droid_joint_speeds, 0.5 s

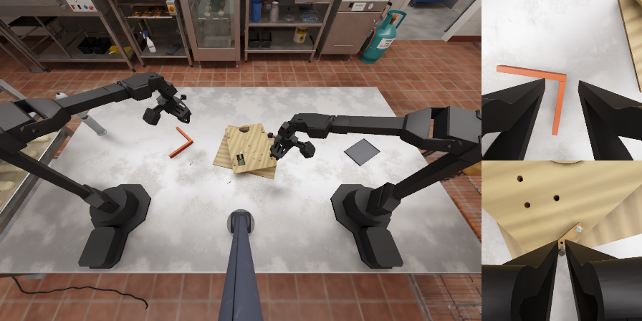R joints 56 6 112 2 52 -6, 273 -141 838, 7 16 -98, 88 -48 -1, 6. L joints 34 5 100 1 65 -6, 398 240 904, 14 -11 -98, -64 -77 0, 30. Head 0 60. Camera -93 0 1412, 50 0 -87, 0 -100 0

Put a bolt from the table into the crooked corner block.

[0.00, 0.03, 0.01, 0.00, -0.04, 0.01, 1.00, 0.00, 0.00, 0.00, 0.00, 0.00, 0.00, 0.55, 0.00, 0.00]
